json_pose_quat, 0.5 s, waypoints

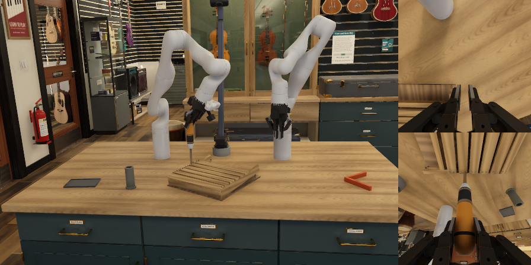R 351 -111 260, -28 -47 -84, 87 -50 -1, 31. L 296 294 195, 0 -1 -100, 50 87 -1, 14. Camera 2002 176 633, -96 -14 -24, -14 99 -4
{"right": {"position": [0.351, -0.111, 0.260], "rotation": [0.137, 0.828, 0.482, -0.251], "gripper": 0.031}, "left": {"position": [0.296, 0.294, 0.195], "rotation": [0.000, -0.259, -0.966, 0.005], "gripper": 0.014}}

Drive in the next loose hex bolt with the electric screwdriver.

{"right": {"position": [0.350, -0.110, 0.255], "rotation": [0.138, 0.830, 0.481, -0.248], "gripper": 0.022}}
